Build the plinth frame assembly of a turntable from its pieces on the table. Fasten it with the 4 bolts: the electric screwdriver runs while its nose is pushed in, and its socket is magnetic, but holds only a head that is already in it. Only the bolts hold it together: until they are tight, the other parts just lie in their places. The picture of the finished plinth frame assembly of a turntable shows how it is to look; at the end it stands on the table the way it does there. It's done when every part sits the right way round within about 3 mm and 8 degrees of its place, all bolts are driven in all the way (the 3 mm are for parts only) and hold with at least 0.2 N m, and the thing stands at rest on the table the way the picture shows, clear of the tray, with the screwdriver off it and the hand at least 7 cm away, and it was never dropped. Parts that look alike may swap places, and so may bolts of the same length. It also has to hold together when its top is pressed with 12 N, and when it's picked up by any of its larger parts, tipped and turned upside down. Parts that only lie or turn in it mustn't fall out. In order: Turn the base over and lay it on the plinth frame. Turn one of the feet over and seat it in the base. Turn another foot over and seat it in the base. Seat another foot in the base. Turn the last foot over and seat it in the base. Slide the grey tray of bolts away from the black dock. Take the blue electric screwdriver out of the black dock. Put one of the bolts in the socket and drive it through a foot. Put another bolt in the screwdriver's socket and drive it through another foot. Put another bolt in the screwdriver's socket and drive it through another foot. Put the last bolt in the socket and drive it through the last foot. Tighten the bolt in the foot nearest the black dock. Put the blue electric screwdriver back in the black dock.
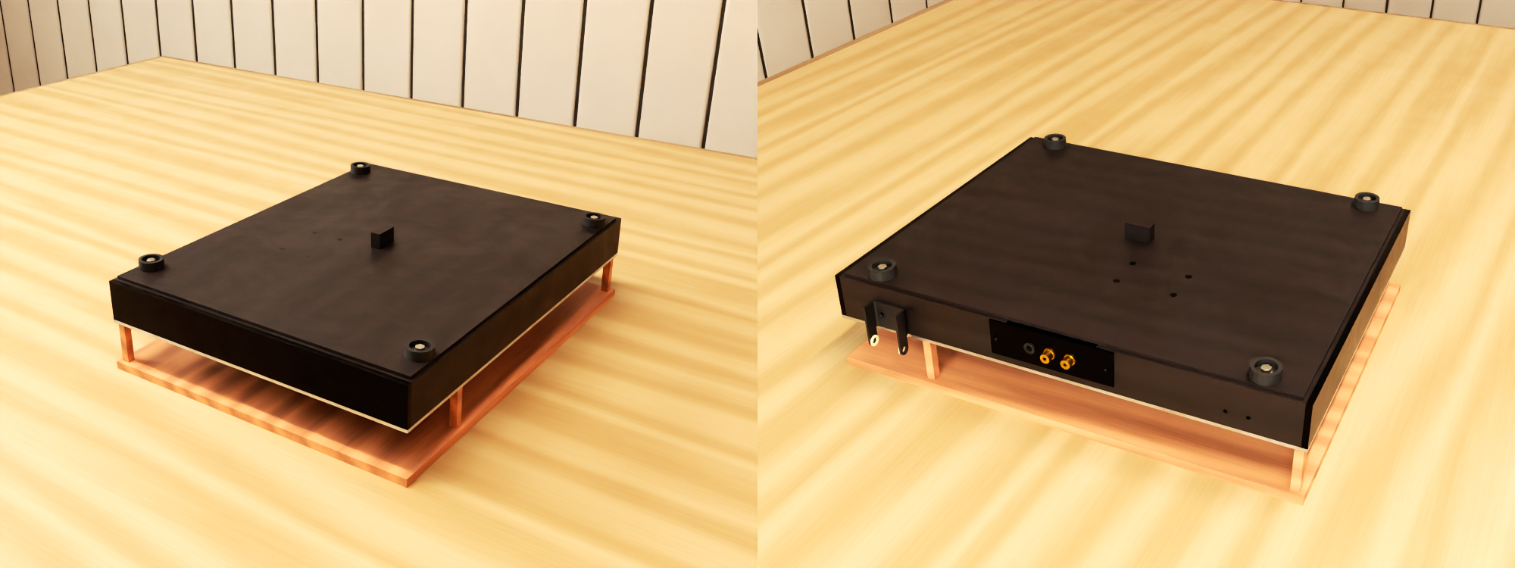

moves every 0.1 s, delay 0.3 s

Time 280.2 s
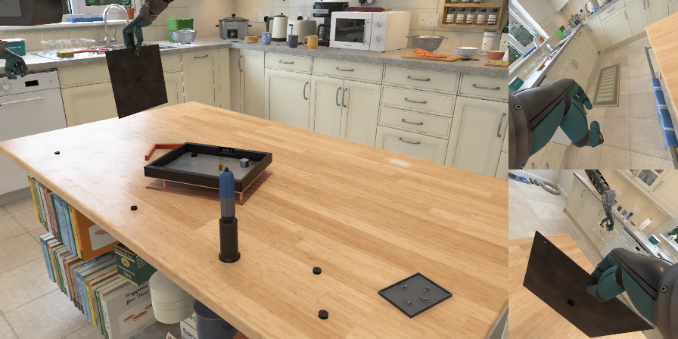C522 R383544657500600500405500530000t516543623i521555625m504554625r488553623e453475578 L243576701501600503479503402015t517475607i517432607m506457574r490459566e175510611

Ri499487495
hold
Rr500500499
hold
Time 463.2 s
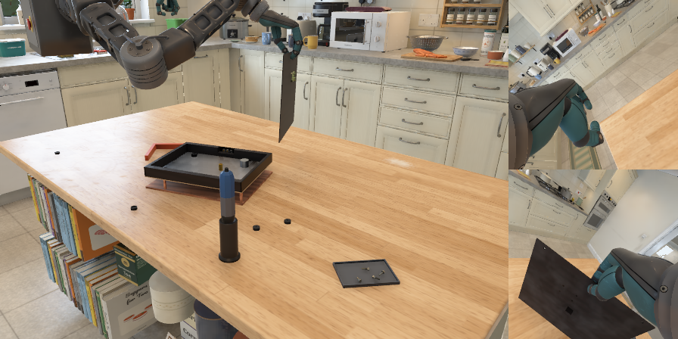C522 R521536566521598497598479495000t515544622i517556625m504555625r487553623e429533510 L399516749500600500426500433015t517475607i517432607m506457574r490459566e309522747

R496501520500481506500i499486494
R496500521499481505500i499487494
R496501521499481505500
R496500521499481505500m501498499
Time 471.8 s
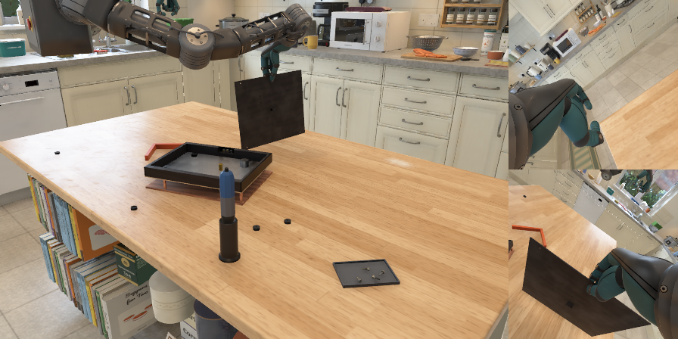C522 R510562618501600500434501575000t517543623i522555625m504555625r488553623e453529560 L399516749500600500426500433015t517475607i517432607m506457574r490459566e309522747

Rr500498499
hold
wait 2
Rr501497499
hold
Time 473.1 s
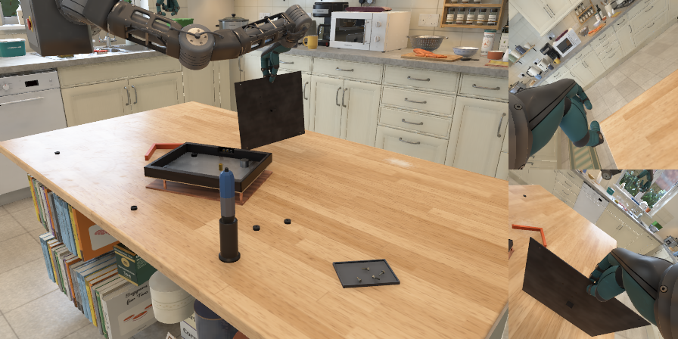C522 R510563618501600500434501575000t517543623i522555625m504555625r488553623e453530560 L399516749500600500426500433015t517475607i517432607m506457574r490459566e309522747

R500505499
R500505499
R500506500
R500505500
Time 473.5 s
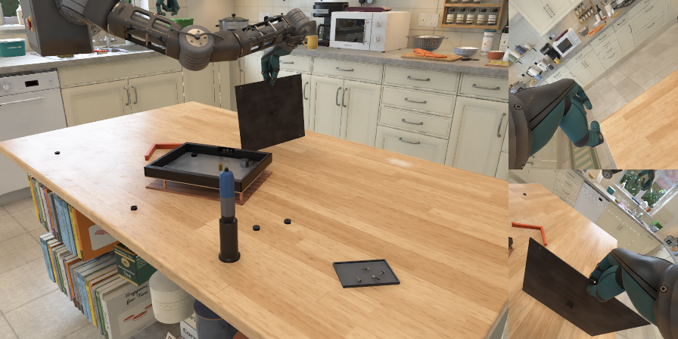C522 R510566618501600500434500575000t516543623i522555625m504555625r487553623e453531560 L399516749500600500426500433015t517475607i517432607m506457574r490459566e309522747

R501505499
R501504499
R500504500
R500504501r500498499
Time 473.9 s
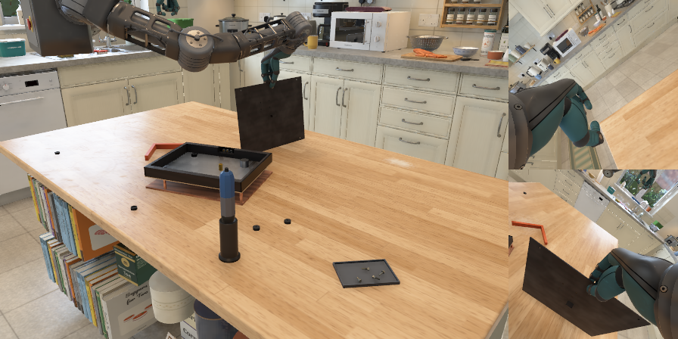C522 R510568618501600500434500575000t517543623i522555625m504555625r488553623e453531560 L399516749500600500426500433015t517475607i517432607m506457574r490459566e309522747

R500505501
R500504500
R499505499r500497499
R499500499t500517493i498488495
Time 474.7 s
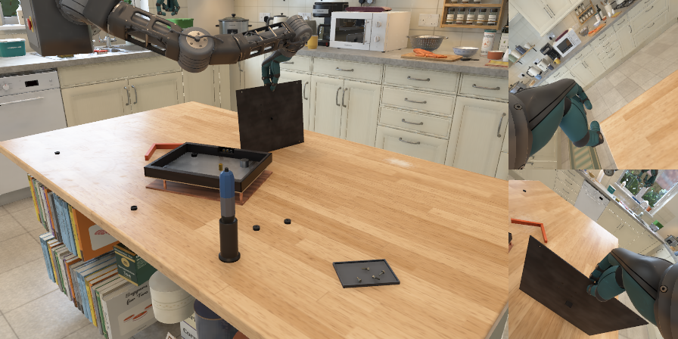C522 R510571618501600500434500575000t516543623i521555625m504555625r487554623e452532560 L399516749500600500426500433015t517475607i517432607m506457574r490459566e309522747

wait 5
R500500499t500512494i501490496m500499499
Rt500509496i501492497
Rt500506498i501493498
R499502500t500505498i500495498
Rt500504499
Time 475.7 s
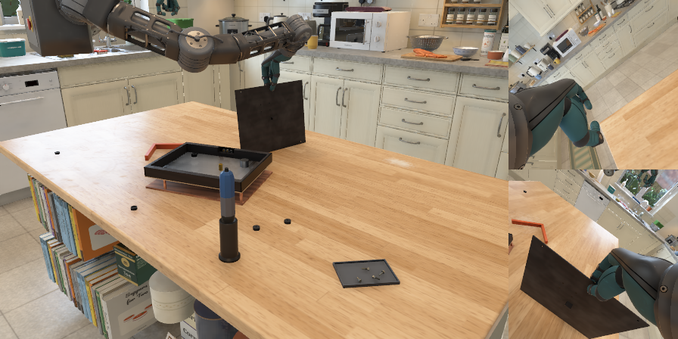C522 R510570618501600500434501575000t516544623i520555625m504555625r487553623e452532560 L399516749500600500426500433015t517475607i517432607m506457574r490459566e309522747

R499503500t500504499i500496499m499500500r500498499
R499503499t500503499i500497499
R499504499t500503499
Rm501500500
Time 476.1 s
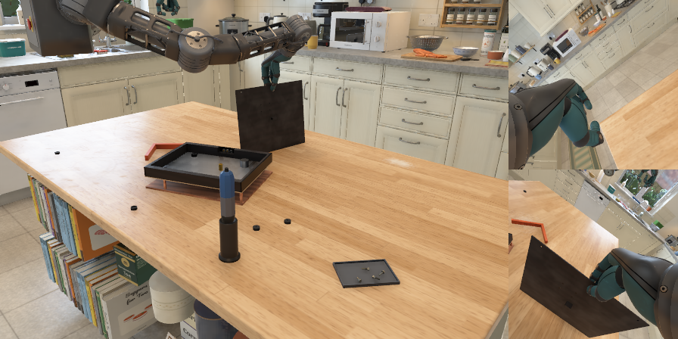C522 R510570618501600500434501575000t516542623i521555625m504555625r487553623e452532560 L399516749500600500426500433015t517475607i517432607m506457574r490459566e309522747

hold
Rt501503499
hold
hold
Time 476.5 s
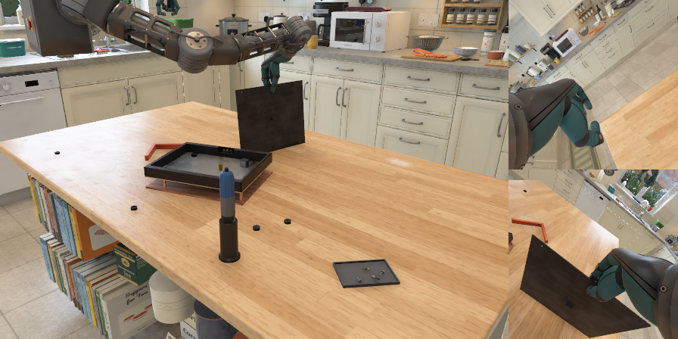C522 R510571618501600500434501575000t515541623i521555625m504555625r487552623e452532560 L399516749500600500426500433015t517475607i517432607m506457574r490459566e309522747

Ri500498500
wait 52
R499501500t502504499i499497499
R497501504498500499500t502509497i499495498m500498499
R493502508496501497500t502512496i499493497m500497499
R488504516492501493500
R485506522489501490500
R482509527487502489500
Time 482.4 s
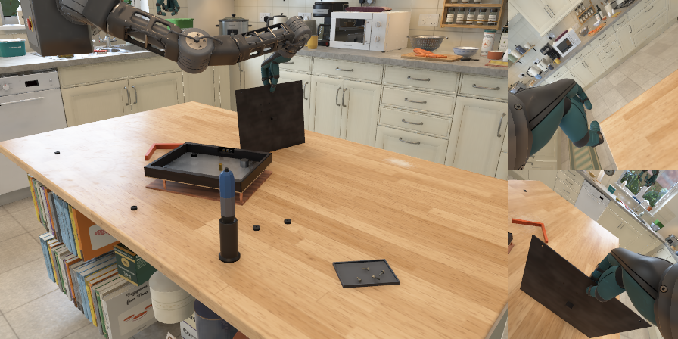C522 R510571618501600500434501575000t516541623i521555626m505555625r487552623e452533560 L399516749500600500426500433015t517475607i517432607m506457574r490459566e309522747

R479512529486503488500t502511496i500492497
R478515530486503488500
R477518528486502488500m500498499r501498499
R478520528486502489500
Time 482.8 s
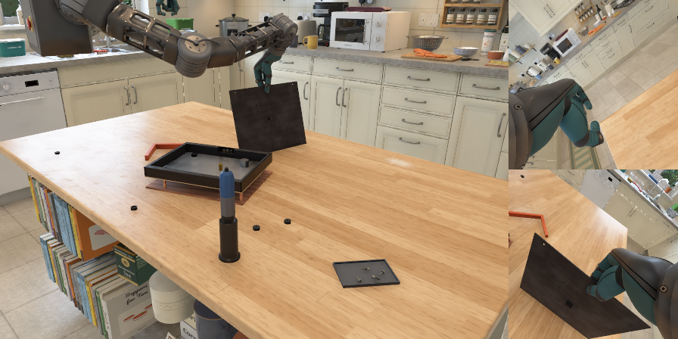C522 R504574625513598485436520575000t516542623i520555625m504554625r487553623e450536560 L399516749500600500426500433015t517475607i517432607m506457574r490459566e309522747

R479523528486502489500
R480524528487502490500r500497498
R481525527489501491500m500498499
R483528524491501492500
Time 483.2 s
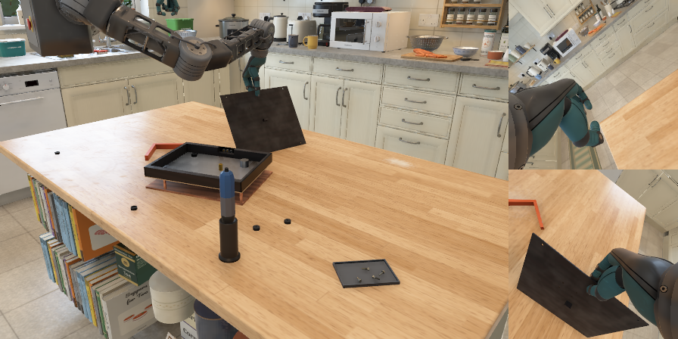C522 R496581636528589465445545570000t516542623i521555625m504555625r487553623e449539567 L399516749500600500426500433015t517475607i517432607m506457574r490459566e309522747

R485530521493500494500r501497499
R485533518494500495500
R485534517494500495500t502512495
R487533515495500496500m500498499
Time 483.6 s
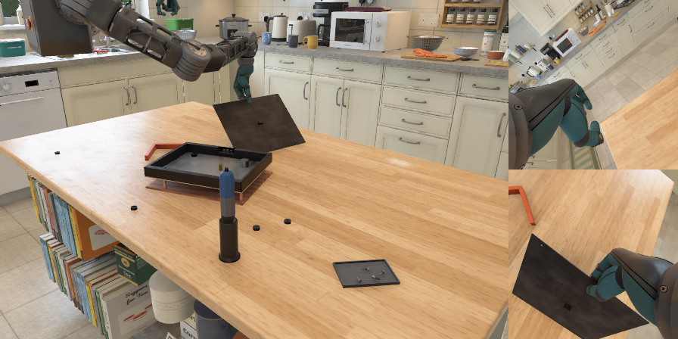C522 R489589645537579451452561563000t516542623i521555625m504555625r487554623e446541578 L399516749500600500426500433015t517475607i517432607m506457574r490459566e309522747

R491530514496500496500
R495525510497500497500
R497521507497500497500r501495498
R498516505
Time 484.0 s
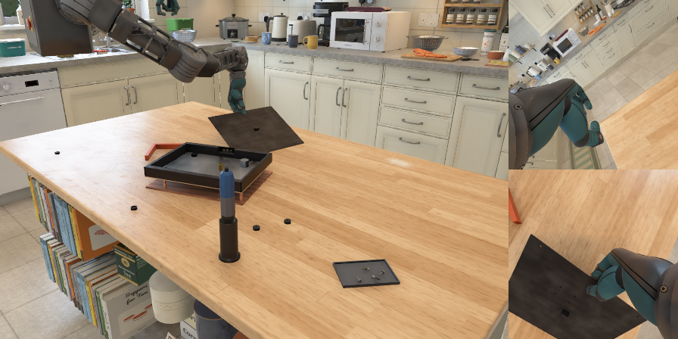C522 R484602652542571444457570556000t516543623i521555625m504555625r487555623e441544588 L399516749500600500426500433015t517475607i517432607m506457574r490459566e309522747

R498513503499500499500
R498510502500499499500
R498509502500499499500
R498509502500500499500m500498499
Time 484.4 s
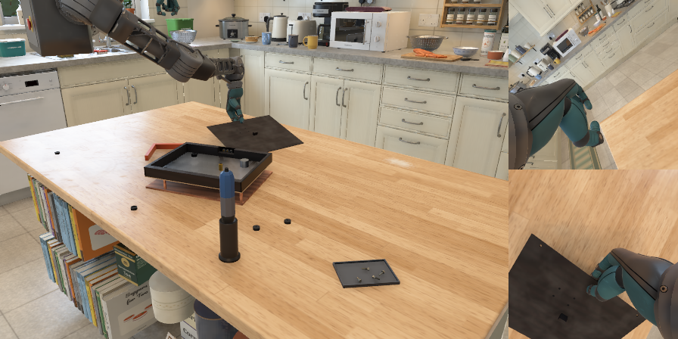C522 R482613656545566440460575552000t516542623i521555625m504556625r487555624e437545595 L399516749500600500426500433015t517475607i517432607m506457574r490459566e309522747

R498509502
R499509501
R501508501
R501506500
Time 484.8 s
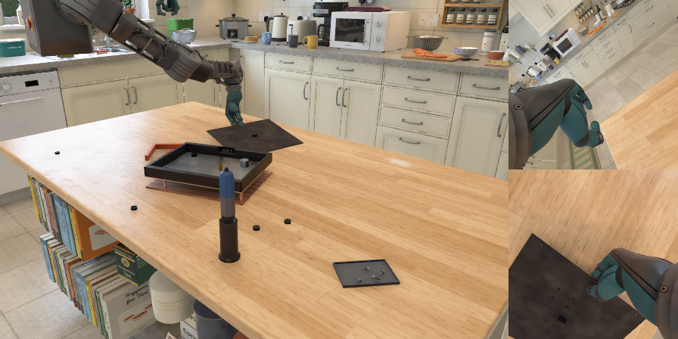C522 R481617657546565439461576551000t516542623i521555625m504556625r487555624e436546597 L399516749500600500426500433015t517475607i517432607m506457574r490459566e309522747

R500504500
R499502500
hold
Rm500498500
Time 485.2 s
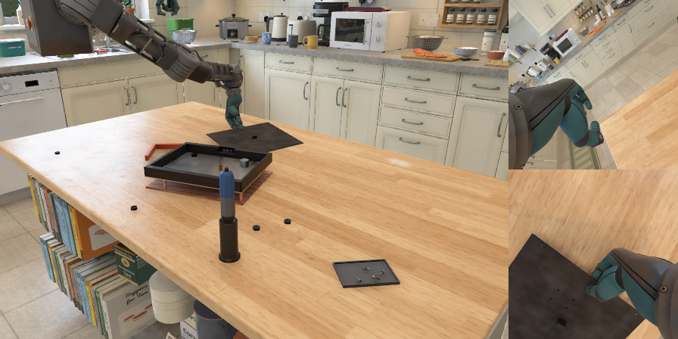C522 R481620657546564439461577551000t516542623i521556625m504556625r487556624e434546599 L399516749500600500426500433015t517475607i517432607m506457574r490459566e309522747

hold
hold
Rm500498499
hold
hold
hold
hold
hold
hold
hold
hold
hold
Rm500499499
hold
hold
hold
hold
hold
hold
hold
hold
hold
hold
Ri499491497
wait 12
Rt501512496
hold
hold
hold
Rr500493497
hold
hold
Rt502512495
hold
hold
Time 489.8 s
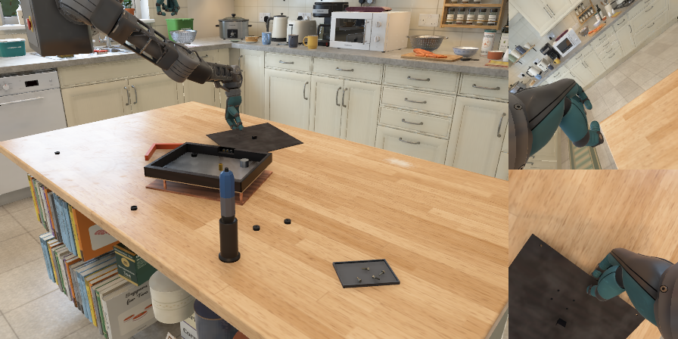C522 R481620657546564439461577551000t516542623i521556626m504556626r487556624e434546599 L399516749500600500426500433015t517475607i517432607m506457574r490459566e309522747

hold
hold
hold
hold
Rr502493497
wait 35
R500501500
R501502500
R500503500
R500503500
R500503500
R500502500
hold
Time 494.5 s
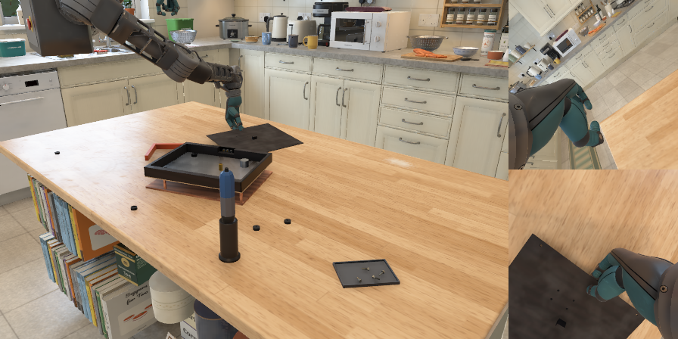C522 R481621657546564439461577551000t516542623i521556626m504556626r487556624e434546600 L399516749500600500426500433015t517475607i517432607m506457574r490459566e309522747

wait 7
Rt501508497i500492497r501494497
Rt500506498i500494498
Rt500504499i500495499r500495498
Rt500503499i499496499m500499500
Rt500502500
Ri500496499
Rt500502500i500497499r501495498
Rm500500499
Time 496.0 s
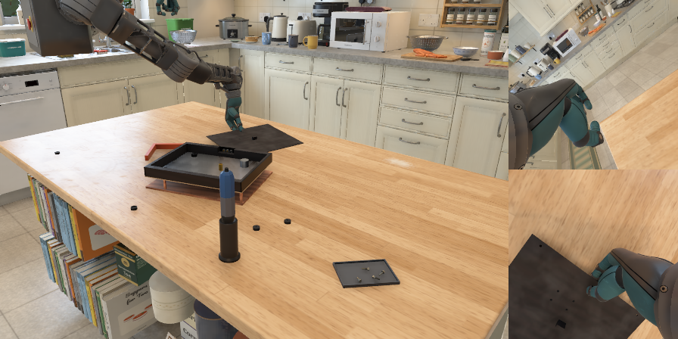C522 R480622657546564439461577551001t516541623i521557626m504556626r486556624e434546600 L399516749500600500426500433015t517475607i517432607m506457574r490459566e309522747

Rt500502499i500498499
hold
R500500500500500500500r501496498
Rt500501500i500499500r500499499
R499499501t500498500i500502500m500502500r500502500
R498498502t500496500i500504500m500504500r500504500
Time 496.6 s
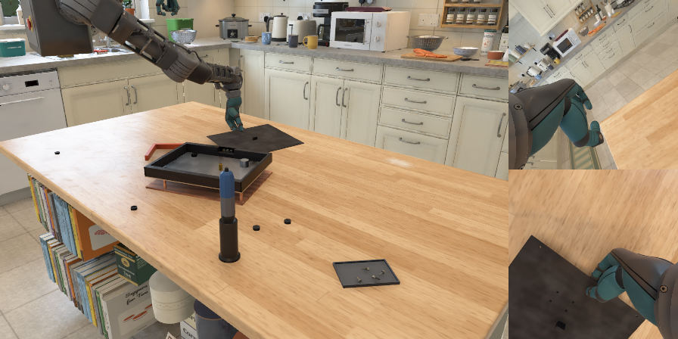C522 R481622657546565439461576552002t515539624i521556625m504556625r486555624e434546600 L399516749500600500426500433015t517475607i517432607m506457574r490459566e309522747

R498498502t500494500i500506500m500506500r500507500
R498499503t500494500m500504500r501507499
R497500504i500502500m500503501r501505498
R496500506t500499500m500503501r501501498
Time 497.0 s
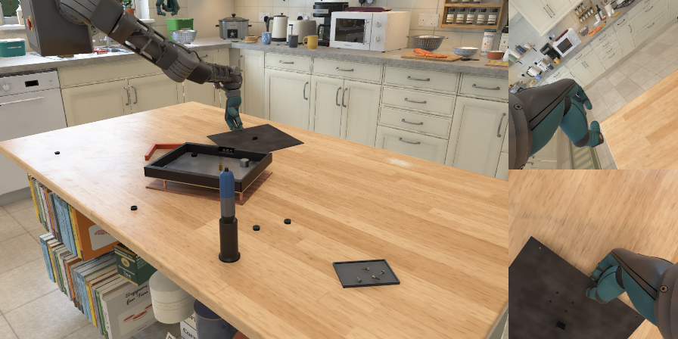C522 R480621658546564439461576551006t515537624i521558625m504558625r486558624e434546600 L399516749500600500426500433015t517475607i517432607m506457574r490459566e309522747

R495500507m500503501r500499499
R494499509
R493498510t500499500i500501500m500505501r500501500
R493493509502500502500r500501500
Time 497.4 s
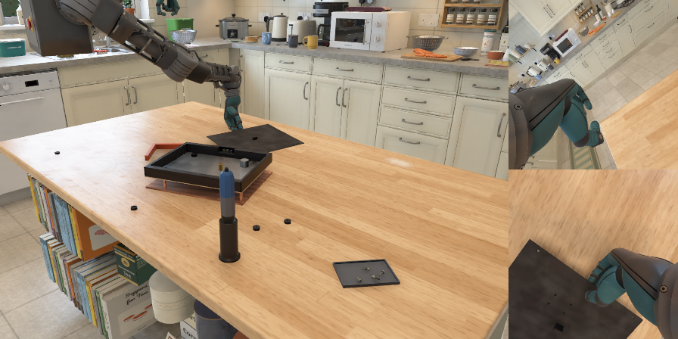C522 R479621659546565439461576552015t515532624i521562625m504560625r487564621e433546601 L399516749500600500426500433015t517475607i517432607m506457574r490459566e309522747

R493487508505500504500t500495500i500505500m500508500r500504500
R496479505508500506500t500495500i500505500m500505500r500504500 L500500500
R499472501511500509500t500495500i500505500r500504500
R502467498514500511500t500491500i500509500m500506500r500509500e517500469
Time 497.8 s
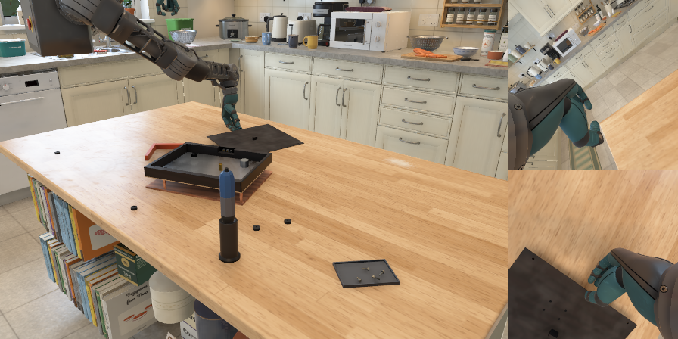C522 R476620663546566440460576552017t515531624i521563625m504564626r487564621e432545603 L399516749500600500426500433015t517475607i517432607m506457574r490459566e309522747

R505465495515500511500t500495500i500505500m500503500r500505500
R506465493515500511500t500487501i500512500m500511500r500512500
R505468493514500511500t500496500i500503500m500503500r500503500
R503475494511500509500t500490500i500510500m500510500r500510500
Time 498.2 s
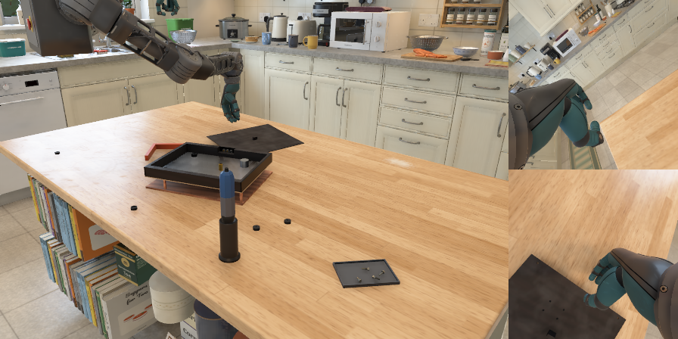C522 R475608664536581453451559564034t515523624i521572626m504572626r487572622e437546594 L399516749500600500426500433015t517475607i517432607m506457574r490459566e308522747

R502483496507500506500i500506500
R501491499504500503500
hold
hold
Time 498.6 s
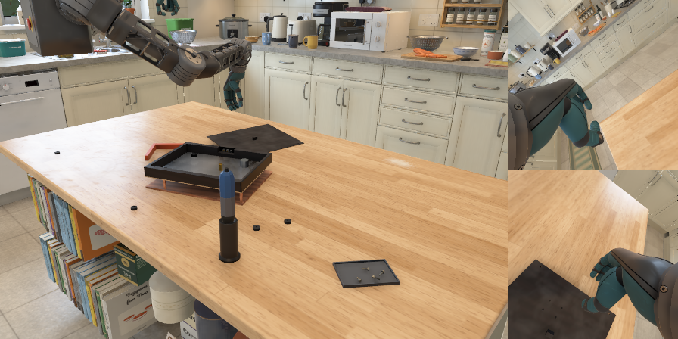C522 R477596662525592469444540573053t515513624i521581626m504581626r487581622e441546583 L399516749500600500426500433015t517475607i517432607m506457574r490459566e308522747

hold
hold
hold
hold
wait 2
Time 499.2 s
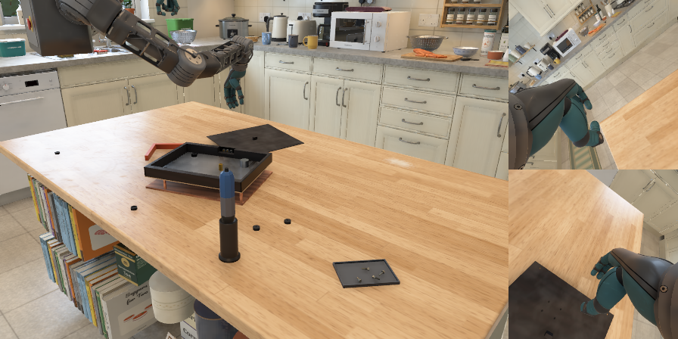C522 R477595662523593471444537574059t515510624i521584626m504585626r487585622e442546582 L399516749500600500426500433015t517475607i517432607m506457574r490459566e308522747

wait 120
Rt500499500i499502500m500499499
Rt500494501i498507501m500488496r500493499
Rt500487500i496513500m501470481r501473489
Rt500482499i495514499m502464463r502457465
Rt500484498i496514497m502474460r502466451
Rr502485460
Rm500497489
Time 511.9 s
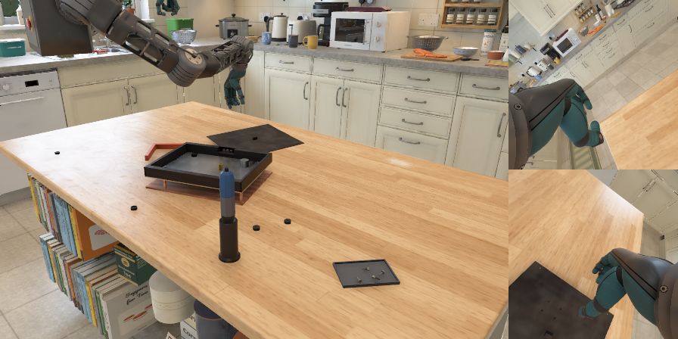C522 R477595662523593471444537574062t515503625i519592626m504569619r488573619e442546582 L399516749500600500426500433015t517475607i517432607m506457574r490459566e308522747

Rm500499494r500501493
Rm500500495
Rr500500499
hold
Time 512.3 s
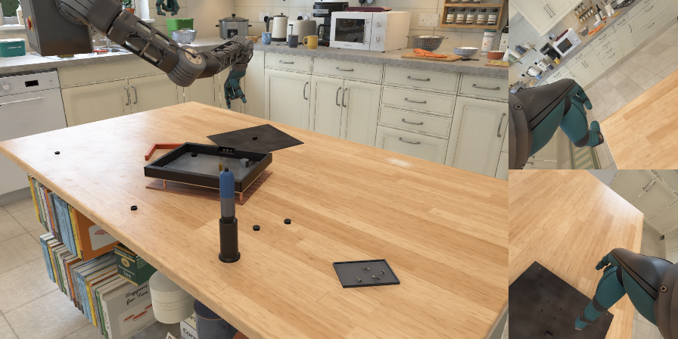C522 R477595662523593471444537574071t515488623i515605624m506543579r490540568e442546582 L399516749500600500426500433015t517475607i517432607m506457574r490459566e308522747

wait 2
R501500499t500506502i500490502
R503501496501500501500t500512501i500481497
R506503492503500501500t500511501i500483496
R509506486507501501500t500511499i500486486
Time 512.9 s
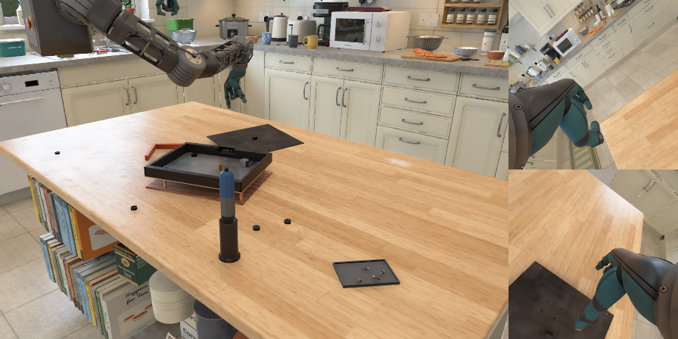C522 R477595662523593471444537574072t515487623i515606623m506543574r490540566e442546582 L399516749500600500426500433015t517475607i517432607m506457574r490459566e308522747

R512508481510501501500t500509495i501489486
R516510475513500502500t500511488i501490490
R518511472515500502500t501511484i502490496
R520513469516500502500t501511487i501494499
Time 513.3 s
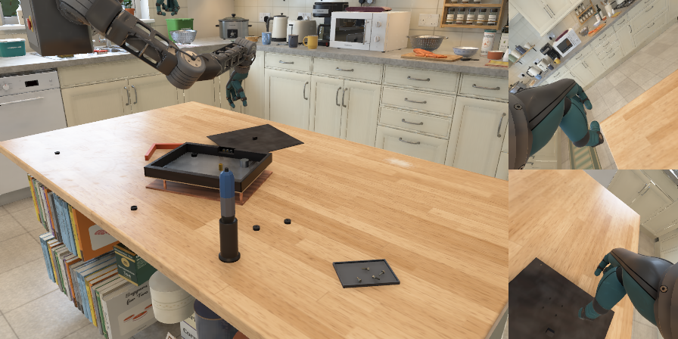C522 R479596660522594475444533576048t515501624i515584618m506543574r490540566e442548578 L399516749500600500426500433015t517475607i517432607m506457574r490459566e308522747

R520514468516501502500t501511493i501494499
R521515469516501502500t501510498i500495500
R521515470516500502500t501506500i500499500
R518518473514500501500t500501499i501496499m500500499r500500499
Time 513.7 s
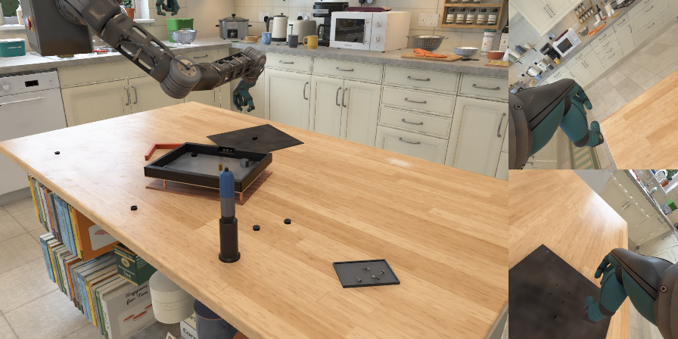C522 R487601648519598497443514581025t516517608i517570608m506543574r490540566e440552564 L399516749500600500426500433015t517475607i517432607m506457574r490459566e308522747

R514521478511500501500t500507497i502490496m500500497r500500497
R508523486507500501500t501513495i503485493m500500497
R504522494t501513496i502488495m500500497r500500497
R501517499501500500500t500498502i498508504m500500502r500500503
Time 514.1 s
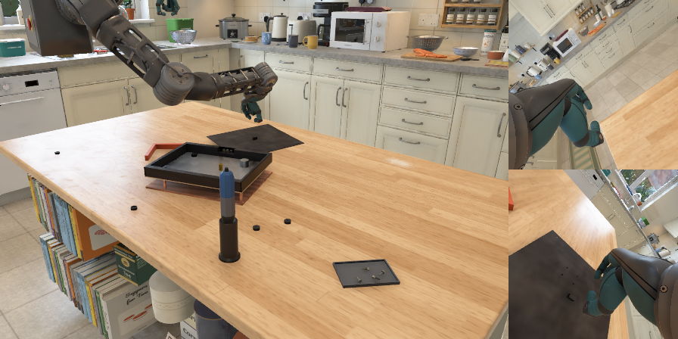C522 R495608637517597517444495582015t517525606i518565607m506543574r490540565e436555554 L399516749500600500426500433015t517475607i517432607m506457574r490459566e308522747

R500512500r500500503
hold
R500502500t500497501m500501502
hold
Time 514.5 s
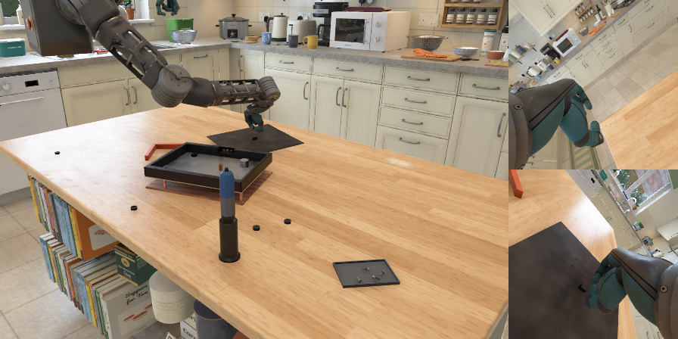C522 R496616635516596522444491582003t517533604i519559605m506543572r490540565e435557555 L399516749500600500426500433015t517475607i517432607m506457574r490459566e308522747

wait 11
R500501500
R500502500
R500503501
R500504502
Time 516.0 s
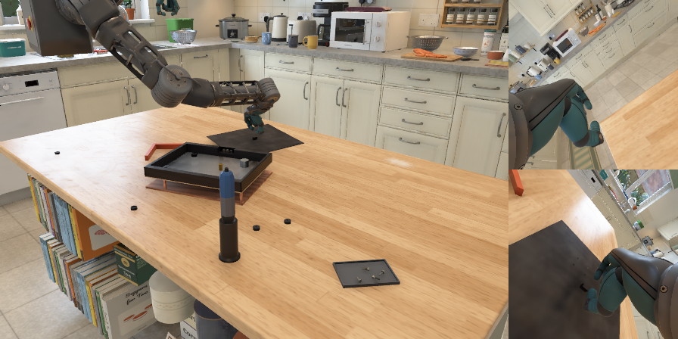C522 R496617635516596522444491582011t517529606i517566608m506544575r490540566e434557555 L399516749500600500426500433015t517475607i517432607m506457574r490459566e308522747

R500505502
R500506501500501499500
R500507501
R500507502
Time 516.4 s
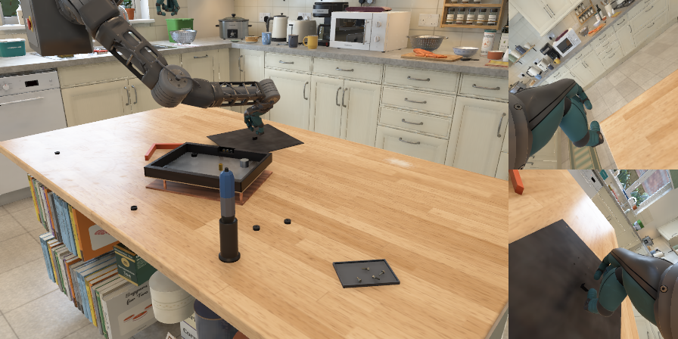C522 R496618635516596522444491582011t517529606i517566608m506544575r490540566e434557556 L399516749500600500426500433015t517475607i517432607m506457574r490459566e308522747

R500506502
R501504502
R500504500
R500504500
